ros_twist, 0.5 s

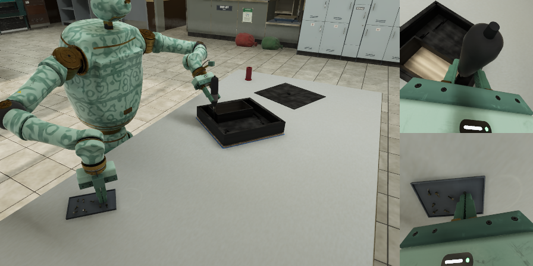R 479 -481 775, 0 0 -100, 59 81 0, 2. L 552 172 903, 71 -22 -67, -29 -96 0, 35. Base. Camera 1085 -910 1407, -43 75 -50, 87 49 0

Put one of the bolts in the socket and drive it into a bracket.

right_twist: {linear: {x: 0.000, y: 0.000, z: 0.000}, angular: {x: 0.00, y: 0.00, z: 0.00}}
right_gripper: {position: 0.000}
left_twist: {linear: {x: -0.004, y: -0.001, z: 0.000}, angular: {x: 0.00, y: 0.00, z: 0.00}}
left_gripper: {position: 0.000}
cmd_vel: {linear: {x: 0.000, y: 0.000}, angular: {z: 0.000}}
